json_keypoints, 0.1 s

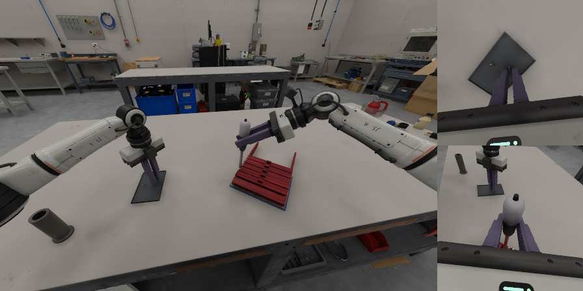R 590 -57 180, 15 82 -55, 98 -18 -1, 30. L 542 265 28, 0 -1 -100, 85 -52 1, 11. Base. Camera 158 3 460, 82 3 -57, 4 -100 0
{"right": {"points": [572.9, -155.7, 245.5, 565.8, -52.3, 180.1, 614.7, -61.2, 179.8]}, "left": {"points": [542.7, 267.1, 147.6, 555.6, 257.3, 27.7, 529.3, 273.4, 27.5]}, "base": [0.0, 0.0, 0.000]}

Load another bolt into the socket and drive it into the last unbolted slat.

{"right": {"points": [572.3, -154.8, 242.9, 570.3, -52.2, 177.5, 609.2, -59.3, 177.2]}, "left": {"points": [542.0, 267.1, 141.7, 554.1, 257.3, 21.8, 527.7, 273.2, 21.7]}, "base": [0.0, 0.1, 0.000]}
